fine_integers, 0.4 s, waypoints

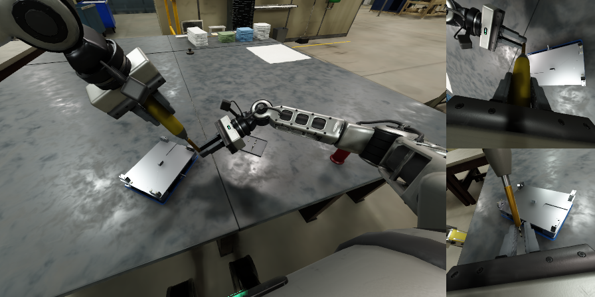R 444 -67 105, 0 88 -47, 100 0 0, 15. L 442 14 258, 29 -36 -89, -18 89 -42, 34. Base. Head -18 47. Camera 116 -25 462, 65 -21 -73, -31 -95 0
44391,-6743,10536,-15589,-15610,-9337,1450,44185,1418,25786,-3521,28060,-5872,3362,0,0,0,-3171,8178

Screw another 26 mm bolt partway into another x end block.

44333,-7149,10255,-15522,-15661,-9295,1435,44314,2390,26005,-3470,28080,-5480,0,1,1,1,-3155,8178
